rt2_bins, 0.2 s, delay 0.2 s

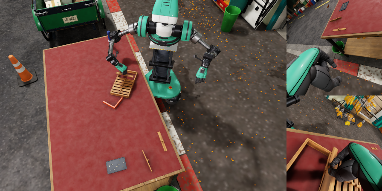R 447 -309 98, 1 6 -100, 14 99 6, 0, tips 16 37 125, 17 55 126, 6 44 65, -10 42 57, -21 41 52. L 541 350 261, 0 -1 -100, -96 26 0, 14, tips 15 -26 124, 15 -67 126, 6 -43 75, -10 -40 66, -21 -39 59. Base. Camera 1647 158 1579, -55 -13 -83, -21 98 -2

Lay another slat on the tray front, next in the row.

0 126 129 117 128 127 129 255 128 128 128 128 128 128 128 128 128 128 128 128 128 128 128 128 128 128 128 128 128 217 128 128 128 128 128 128 128 128 128 128 128 128 128 128 128 128 128 128
